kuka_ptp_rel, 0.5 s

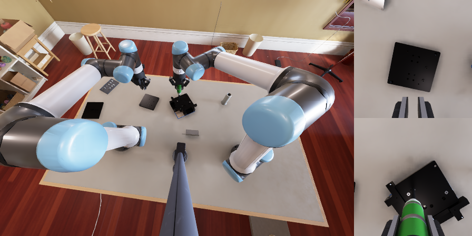R joints 39 17 93 110 91 40, 434 57 197, 1 -1 -100, -1 -100 1, 31. L joints -2 -19 127 108 90 -2, 401 301 201, 0 0 -100, 0 -100 0, 12. Camera -100 7 842, 42 5 -91, 12 -99 0

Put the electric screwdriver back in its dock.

R: PTP_REL {A1 -0.01, A2 -0.25, A3 -0.61, A4 -0.85, A5 0.00, A6 -0.01}
R: GRIP(0.0)
